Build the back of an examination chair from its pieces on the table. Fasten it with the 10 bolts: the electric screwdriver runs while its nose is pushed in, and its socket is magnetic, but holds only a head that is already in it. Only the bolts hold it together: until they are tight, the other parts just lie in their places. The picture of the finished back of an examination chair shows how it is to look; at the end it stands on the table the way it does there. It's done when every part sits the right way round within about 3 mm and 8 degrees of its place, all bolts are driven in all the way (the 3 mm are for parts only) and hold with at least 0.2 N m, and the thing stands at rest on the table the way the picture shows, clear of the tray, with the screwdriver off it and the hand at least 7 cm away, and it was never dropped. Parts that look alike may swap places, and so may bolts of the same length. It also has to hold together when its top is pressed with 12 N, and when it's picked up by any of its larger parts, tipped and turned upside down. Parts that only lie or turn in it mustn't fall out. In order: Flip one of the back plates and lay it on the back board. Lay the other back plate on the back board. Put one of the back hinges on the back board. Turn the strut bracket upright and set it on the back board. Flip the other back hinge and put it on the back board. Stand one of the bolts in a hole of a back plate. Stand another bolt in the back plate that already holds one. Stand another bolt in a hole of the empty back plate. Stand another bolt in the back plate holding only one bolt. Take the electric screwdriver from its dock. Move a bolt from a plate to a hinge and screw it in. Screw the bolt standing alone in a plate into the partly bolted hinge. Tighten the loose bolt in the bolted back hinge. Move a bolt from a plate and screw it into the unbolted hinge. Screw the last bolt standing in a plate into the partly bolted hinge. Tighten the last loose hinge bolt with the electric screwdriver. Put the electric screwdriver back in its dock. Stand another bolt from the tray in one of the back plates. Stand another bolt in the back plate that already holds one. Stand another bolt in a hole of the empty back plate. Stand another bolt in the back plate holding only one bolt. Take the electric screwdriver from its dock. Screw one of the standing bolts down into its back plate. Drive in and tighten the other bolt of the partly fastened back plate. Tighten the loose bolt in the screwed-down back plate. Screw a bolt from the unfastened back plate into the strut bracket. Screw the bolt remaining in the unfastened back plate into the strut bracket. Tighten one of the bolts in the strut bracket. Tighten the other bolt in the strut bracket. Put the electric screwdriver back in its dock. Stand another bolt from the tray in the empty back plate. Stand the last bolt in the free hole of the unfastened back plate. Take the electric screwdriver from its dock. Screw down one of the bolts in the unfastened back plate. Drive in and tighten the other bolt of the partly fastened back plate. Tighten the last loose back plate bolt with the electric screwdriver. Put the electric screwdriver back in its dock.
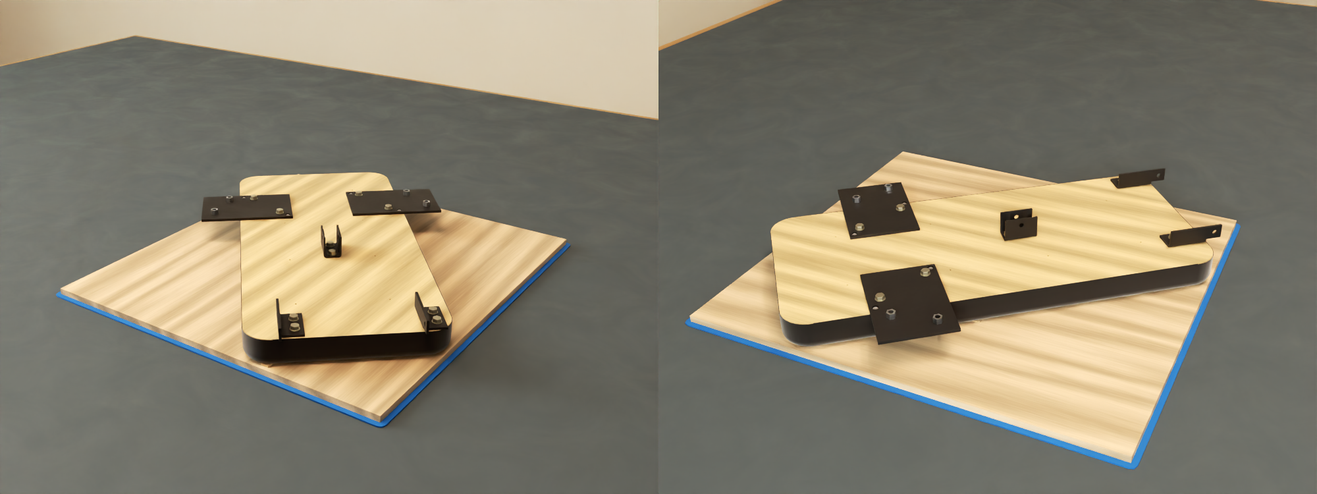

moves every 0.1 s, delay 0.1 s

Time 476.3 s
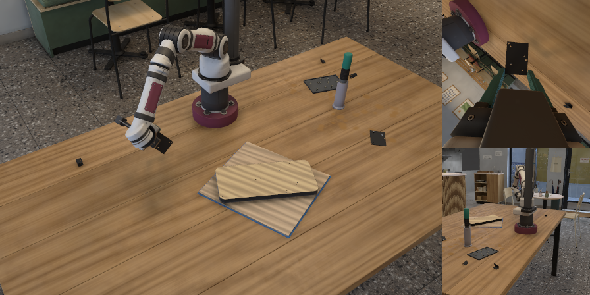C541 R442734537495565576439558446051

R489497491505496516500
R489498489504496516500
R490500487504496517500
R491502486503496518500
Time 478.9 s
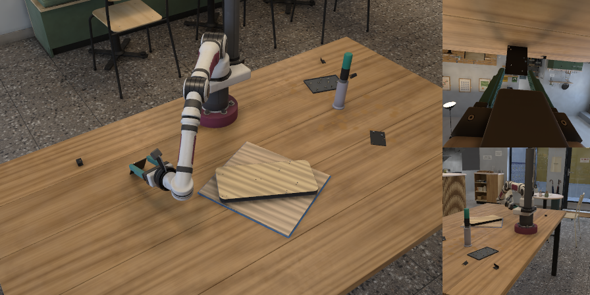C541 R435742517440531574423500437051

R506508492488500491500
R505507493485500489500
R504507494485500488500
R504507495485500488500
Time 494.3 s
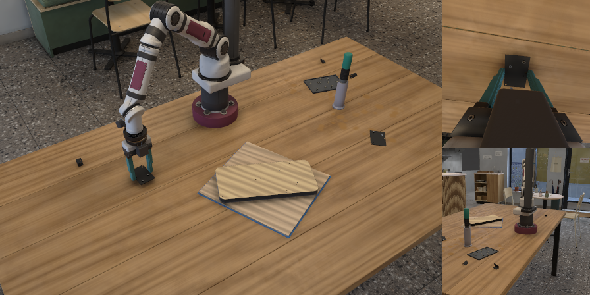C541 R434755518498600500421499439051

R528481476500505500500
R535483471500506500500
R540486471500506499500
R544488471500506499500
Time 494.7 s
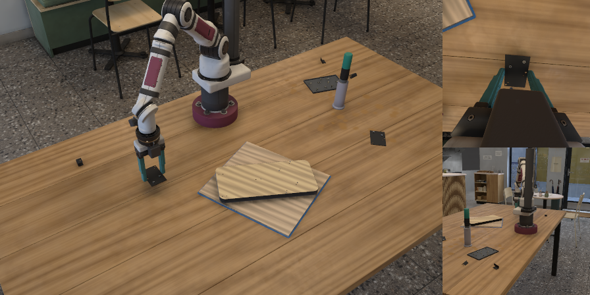C541 R448746507498600501416498446051

R547491472499507499500
R549494474499507499500
R551496477500506499500
R552497480500506499500
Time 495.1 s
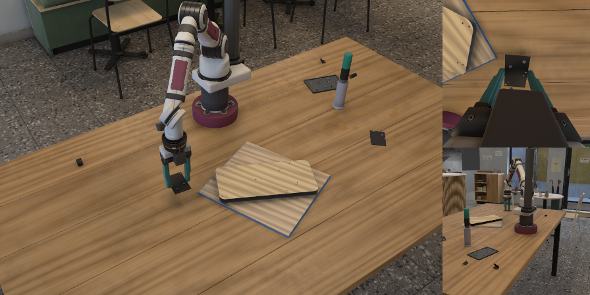C541 R469743495497600501411498454051

R552498483499506499500
R552499486499506499500
R552498489499507499500
R553498493500507499500
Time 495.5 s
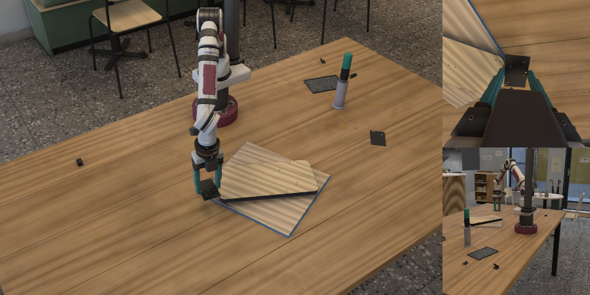C541 R491742488497600501407498463051

R554498496500506498500
R555499499500506498500
R555500503500506499500
R554501505499506499500
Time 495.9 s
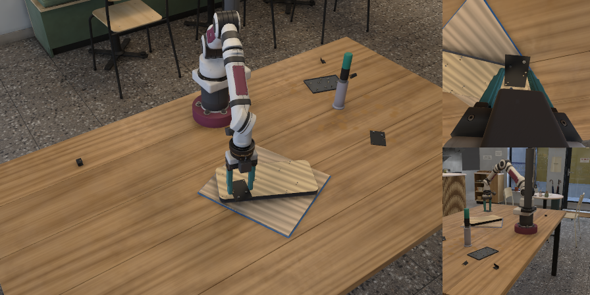C541 R515741487498600501404498472051

R553500507499506499500
R552501509500506499500
R552505511501506499500
R546509512500505499500
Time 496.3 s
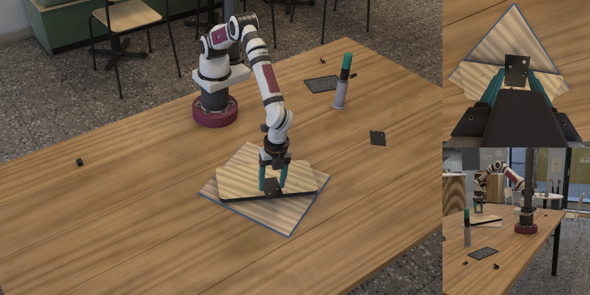C541 R538741491497600501402498481051

R535512512500504498500
R524513510500503498500
R512512505500502499500
R504510503
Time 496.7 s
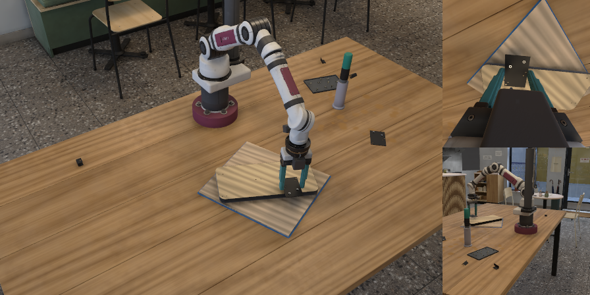C541 R552747495498600501401499487051

hold
hold
hold
hold
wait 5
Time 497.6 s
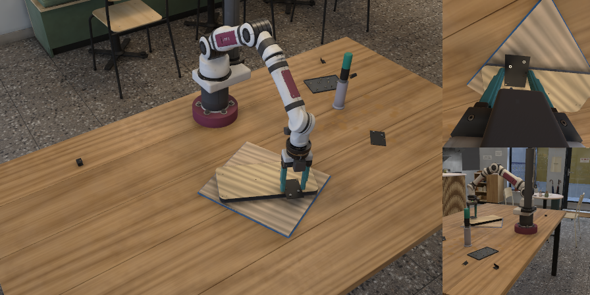C541 R552748496499600501401499487051

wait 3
R501500500
R501501500
R501502500
R501503499
R501503499
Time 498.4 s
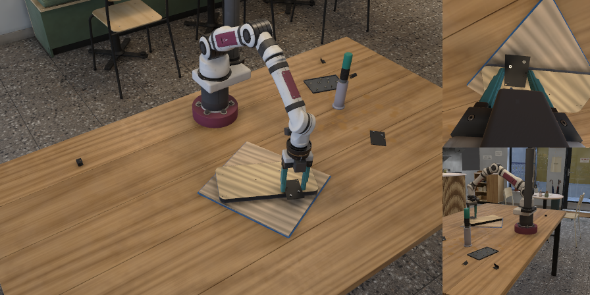C541 R552749496499600501401499487051

R501504500
R501504500
R500503500
R500502500
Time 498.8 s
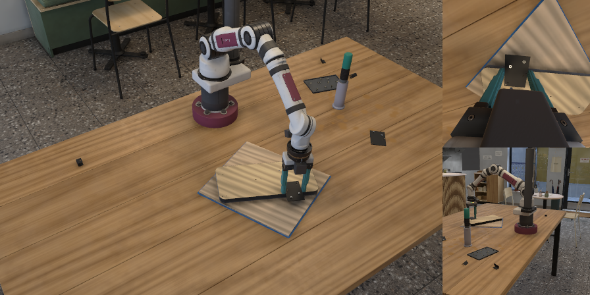C541 R553751496499600501401499487051

R500502500
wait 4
R500502500500500500515
hold
hold
R501501500
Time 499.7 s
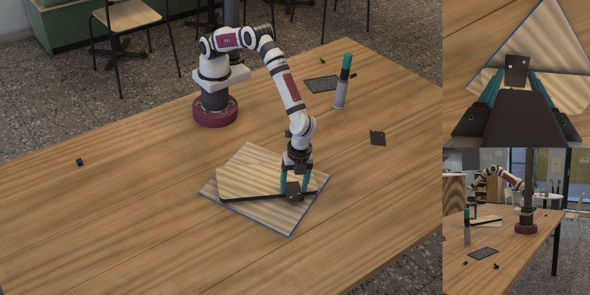C541 R553751496498600501401498487055

hold
R501497499499500500500
R501492498
R500485497499500500500
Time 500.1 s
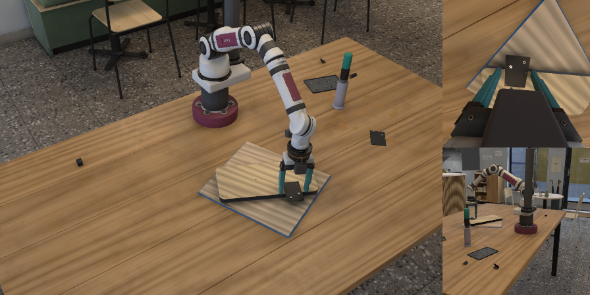C541 R553751495499600501401499487066

R500480495
R501481492
R501483490
R500489492
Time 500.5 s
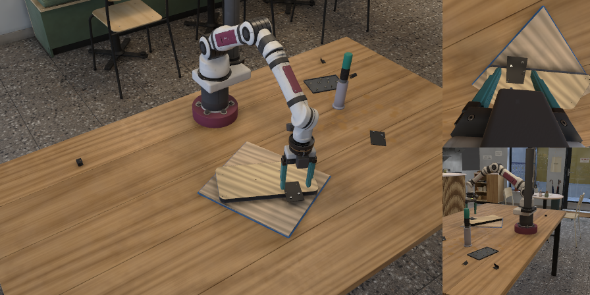C541 R553742493499600500401499487066

R500493495
hold
R500499499499500500500
R500500500
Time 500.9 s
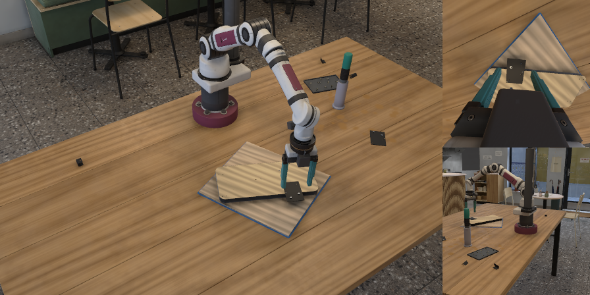C541 R553740491499600500401499487066

hold
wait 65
R501499500
R502495500
R505490501500499500460
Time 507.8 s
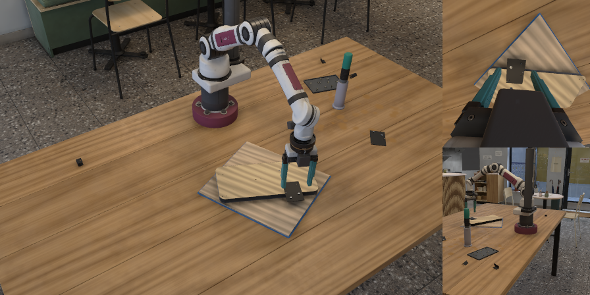C541 R553740491499600499401499487066

R514486502498497500500
R525487505497495500500
R538493509496492500500
R546499513494490500500
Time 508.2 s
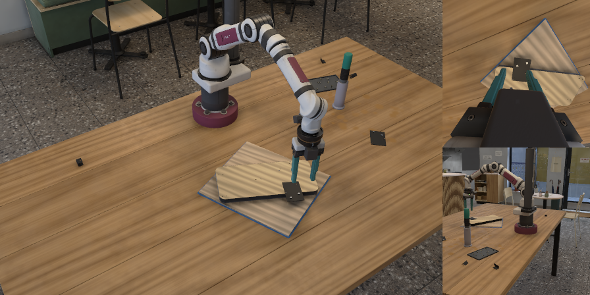C541 R560734492499600497401498483037

R548503518494490499500
R547505521494489499500
R549505523494489498500
R549504524494490497500
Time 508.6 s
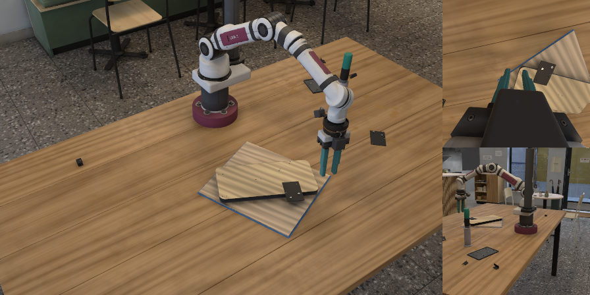C541 R580735499499599488405495468026

R548503525495490497500
R547503526495489497500
R545503529495489496500
R543504532495490496500
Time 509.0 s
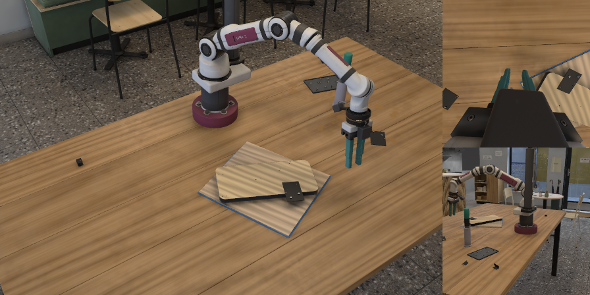C541 R600737510505598480411495454026

R541503534496490496500
R540502536497490496500
R540502538497490495500
R539503539497490495500
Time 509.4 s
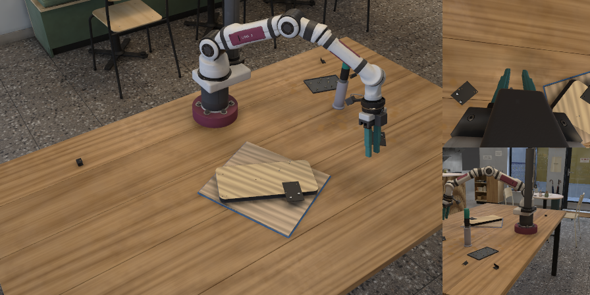C541 R616738522512596475418495443026

R537503541497490495500
R535503542497490495500
R532504541498491495500
R529506538498491496500
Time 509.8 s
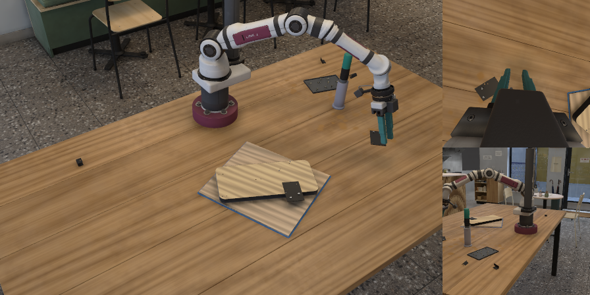C541 R634739541522593472428497431026

R523511531498493497500
R517514522499495497500
R510513512
R505510504501498498500
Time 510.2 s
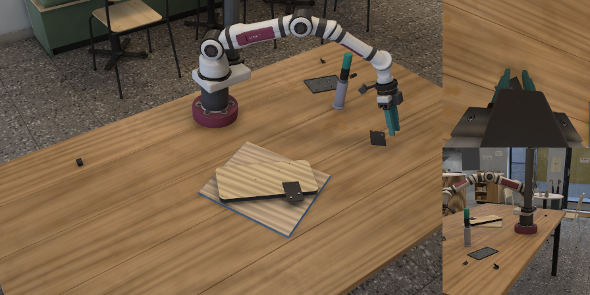C541 R645743555529591472435497424026

R502505501
R500502500500500500500
hold
hold
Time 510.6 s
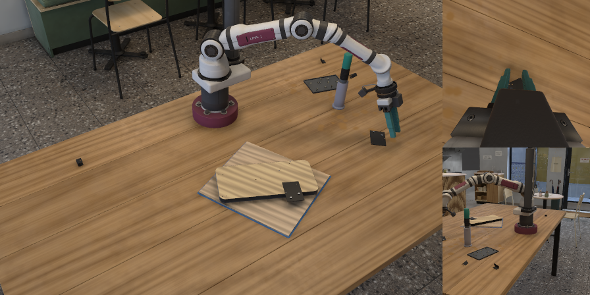C541 R646746556531591473436499423026

hold
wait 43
R500502501
R501506501
R501510502
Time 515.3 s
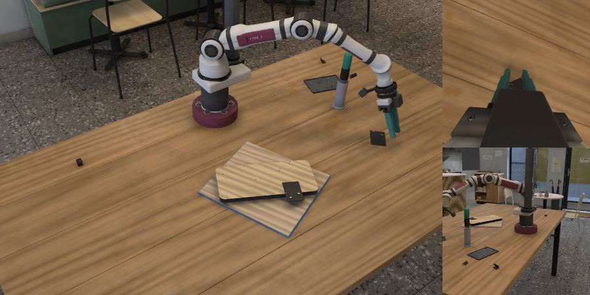C541 R646747556531591473436498423026

R501512502
R501515501500499499500
R501516501
R501514501500500500500
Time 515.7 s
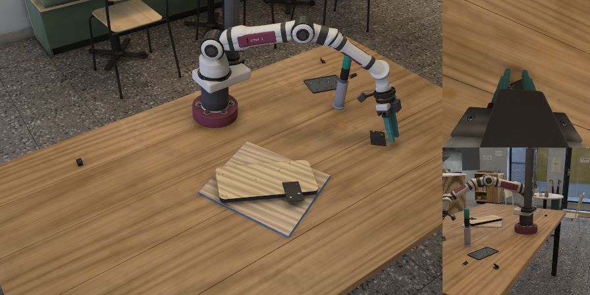C541 R646752557531591473437499423026

R502511501
R501508500
R500505500
hold
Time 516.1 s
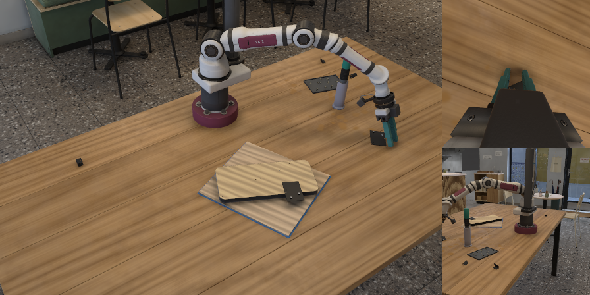C541 R647757557531591473437499423026

hold
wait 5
R500501501
R498501503
R494500505
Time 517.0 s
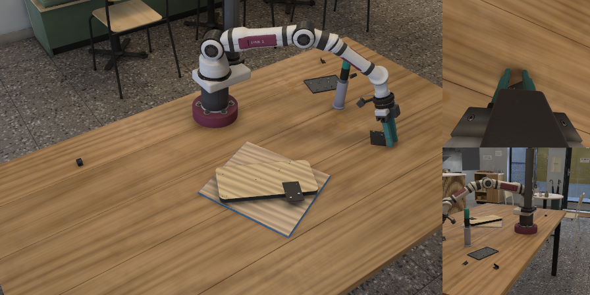C541 R647758557531591473437499423026

R491500508
R488500510
R485500511
R485500511
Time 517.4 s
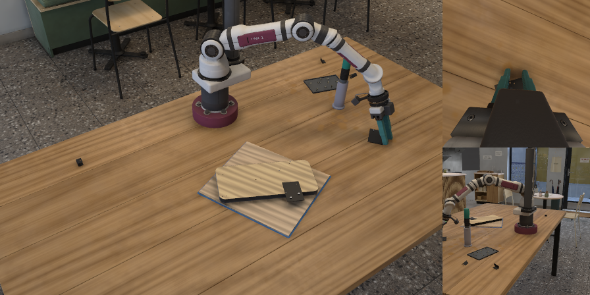C541 R642758561532591473437499423026

R485501511
R485501512
R485501513
R486501512
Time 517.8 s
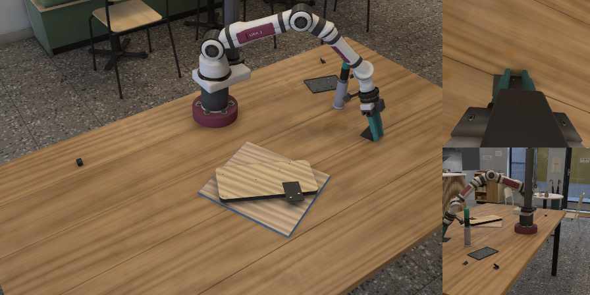C541 R636758566532591473437499423026

R485502512
R486502511
R488502509
R490501507
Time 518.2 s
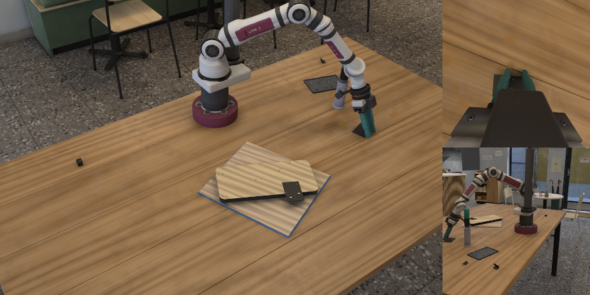C541 R630758571532591472437499422026

R492501505
R495500504
hold
hold
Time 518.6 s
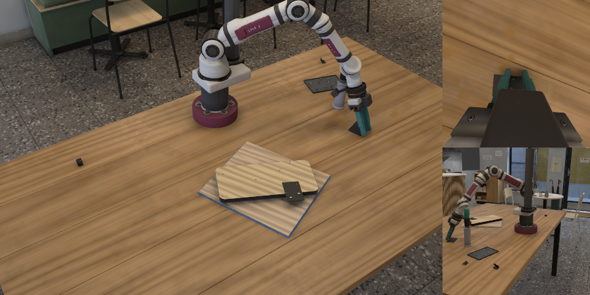C541 R628758573532591473437499423026

hold
hold
hold
hold
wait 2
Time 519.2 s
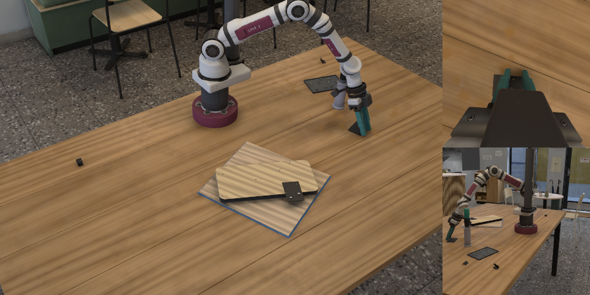C541 R627758573531591473437499423026

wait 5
R500499500
R501495499
R502488498
R502479496500502500500
R501470493500505500540
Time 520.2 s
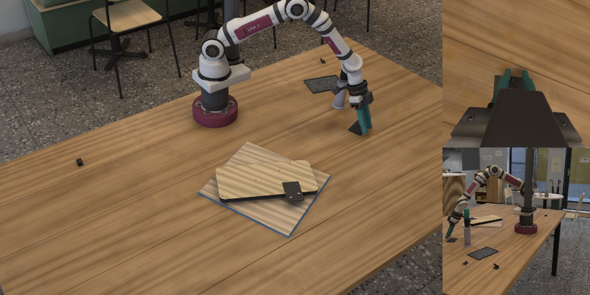C541 R628755572531591473437499423026

R500461492502510501500
R498457492504514501500
R494461494505516501500
R491467496506517502500
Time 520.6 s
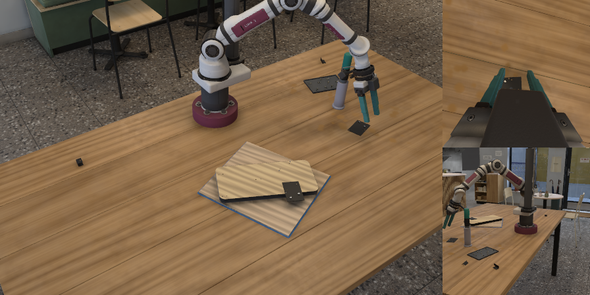C541 R627737569526592472425501434056

R491475498506517502500
R491483500506517502500
R491489500507517503500
R492493501507517502500
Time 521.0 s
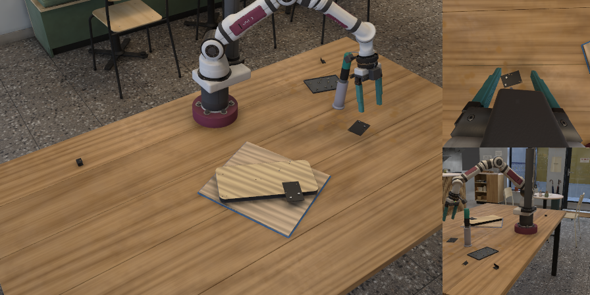C541 R624727569517595475410504456066

R493496502507516502500
R493497503507516502500
R494499505507516503500
R495503507508516503500
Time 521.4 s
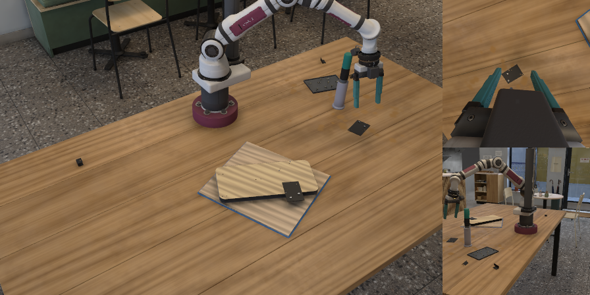C541 R621725571509598483402505480066

R496510508508516503500
R496517508508516502500
R495527509508515502500
R494534509508513502500
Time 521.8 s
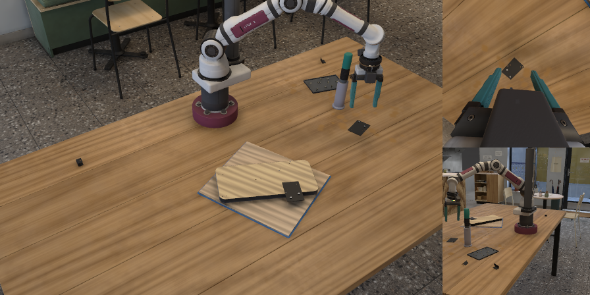C541 R619730574502600493400502505066

R497534506506510502500
R499529503503506501500
R499521502
R499513501501501500500
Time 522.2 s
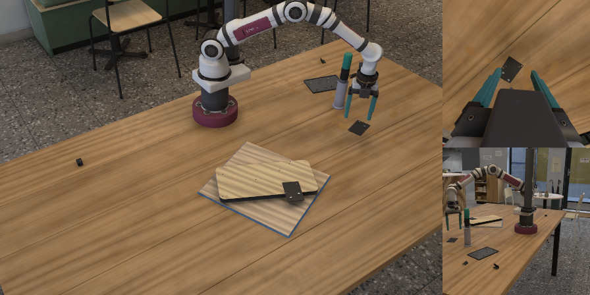C541 R618743577499600500402499518066

R500506501
R500502500
hold
hold
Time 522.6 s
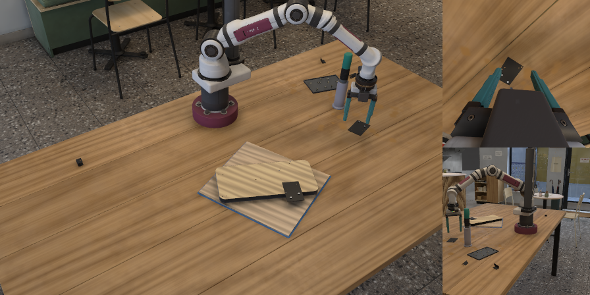C541 R618746577499600501402498519066

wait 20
R500496501
R500492501
R501486501500503500500
R501482501500506500500
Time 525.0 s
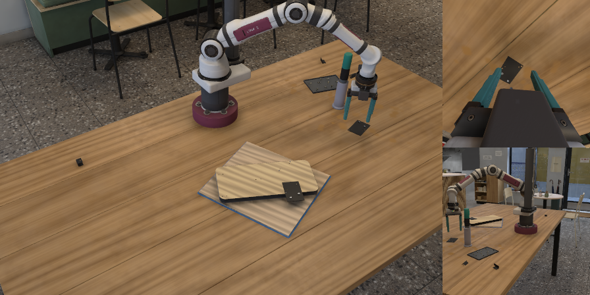C541 R618745577499600501402498519066

R502487501500510500500
R503495501500514500500
R504499501500517500500
R504500501500517500500
